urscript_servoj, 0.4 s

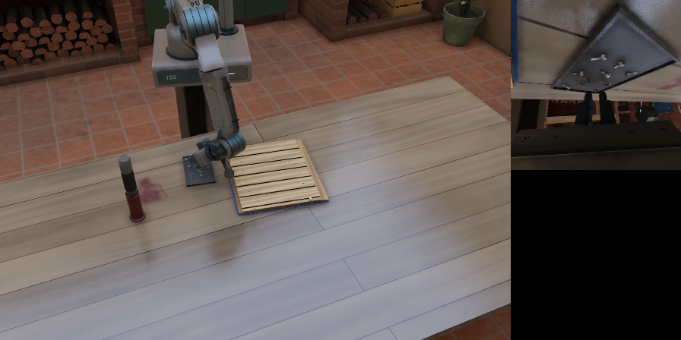R joints -7 69 7 93 -33 68 -5, 435 -5 32, -55 -53 -64, 69 -72 0, 10. Torso joints 605. Base. Camera 1711 56 1097, -74 8 -66, 12 99 0
servoj([-0.1265, 1.2046, 0.1276, 1.6307, -0.5692, 1.1940, -0.0832])
rq_move(231)
set_torso([0.605])
set_base([0.000, 0.000, 0.0000])

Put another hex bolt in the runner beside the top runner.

servoj([-0.1024, 1.2008, 0.1311, 1.6671, -0.5849, 1.1683, -0.0637])
set_base([0.000, 0.000, 0.0002])
